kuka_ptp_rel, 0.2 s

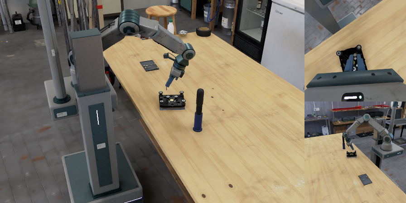R joints 141 49 39 92 157 -75 26, -131 -424 123, 23 37 -90, 86 -51 1, 11. Torso joints 496. Base. Camera -1564 210 1006, 79 -30 -54, -36 -93 -1

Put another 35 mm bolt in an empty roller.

PTP_REL {A1 -0.46, A2 3.24, A3 -1.63, A4 -4.10, A5 -0.10, A6 -3.55, A7 -0.93}
GRIP(0.0)
